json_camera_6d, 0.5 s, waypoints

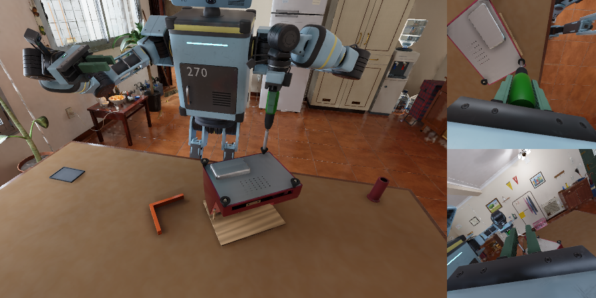R -292 -214 539, 97 6 -21, -18 79 -59, 18. L 161 -142 726, -4 84 55, 36 -50 79, 37. Base. Camera 649, 3 -83 -55
{"right": {"position": [-0.292, -0.214, 0.539], "rotation": [-0.135, -0.611, -0.780, -0.176, 0.790, -0.588], "gripper": 0.018}, "left": {"position": [0.161, -0.142, 0.726], "rotation": [-0.933, -0.225, 0.280, 0.357, -0.498, 0.790], "gripper": 0.037}, "base": [0.000, 0.000, 0.000]}

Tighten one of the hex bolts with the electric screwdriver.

{"right": {"position": [-0.292, -0.214, 0.539], "rotation": [-0.135, -0.611, -0.780, -0.176, 0.790, -0.588], "gripper": 0.018}, "left": {"position": [0.161, -0.138, 0.728], "rotation": [-0.933, -0.225, 0.279, 0.357, -0.499, 0.790], "gripper": 0.000}, "base": [0.000, 0.000, 0.000]}
